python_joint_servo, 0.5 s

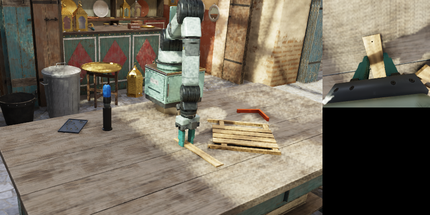R joints 25 57 0 112 0 11 -24, 386 -211 12, 0 0 -100, 0 100 0, 39. Camera 1391 -1048 645, -77 54 -35, 56 83 4
arm.servo_j([0.439, 1.000, 0.002, 1.947, -0.006, 0.196, -0.426])
arm.gripper.move(0.039)

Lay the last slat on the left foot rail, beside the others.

arm.servo_j([0.413, 0.932, -0.006, 1.986, 0.023, 0.226, -0.385])
arm.gripper.move(0.030)
